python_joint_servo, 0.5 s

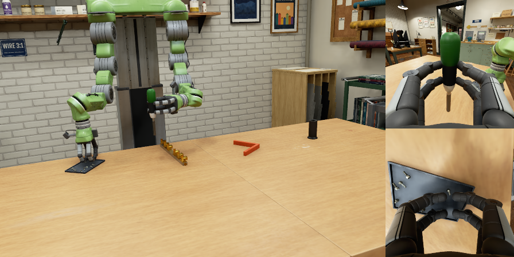R joints 24 5 24 70 45 -122 -141, 484 -361 770, 2 5 -100, -94 34 0, 8, tips 18 -12 131, 18 12 131, -18 12 131, -18 -12 131. L joints -10 -6 42 55 106 -61 17, 608 -97 996, 47 -88 0, -88 -47 0, 22, tips 19 18 145, 18 -19 145, -18 -20 145, -18 18 145. Torso joints 726. Base. Camera 1921 -415 1242, -91 34 -25, 36 93 -5
right.servo_j([0.417, 0.087, 0.411, 1.219, 0.793, -2.130, -2.467])
right.gripper.move(0.008)
right.move_thumb(0.018, -0.012, 0.131)
right.move_index(0.018, 0.012, 0.131)
right.move_middle(-0.018, 0.012, 0.131)
right.move_ring(-0.018, -0.012, 0.131)
left.servo_j([-0.174, -0.109, 0.733, 0.956, 1.852, -1.062, 0.293])
left.gripper.move(0.022)
left.move_thumb(0.019, 0.018, 0.145)
left.move_index(0.018, -0.019, 0.145)
left.move_middle(-0.018, -0.020, 0.145)
left.move_ring(-0.018, 0.018, 0.145)
torso.move(0.726)
base.move(0.000, 0.000, 0.000)

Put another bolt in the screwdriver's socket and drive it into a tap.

right.servo_j([0.421, 0.101, 0.373, 1.199, 0.753, -2.059, -2.509])
right.gripper.move(0.007)
right.move_thumb(0.018, -0.010, 0.131)
right.move_middle(-0.018, 0.011, 0.131)
right.move_ring(-0.018, -0.011, 0.131)
left.servo_j([-0.175, -0.105, 0.732, 0.953, 1.851, -1.061, 0.293])
left.gripper.move(0.007)
left.move_thumb(0.018, -0.013, 0.127)
left.move_index(0.017, 0.024, 0.119)
left.move_middle(-0.019, 0.024, 0.119)
left.move_ring(-0.019, -0.026, 0.115)
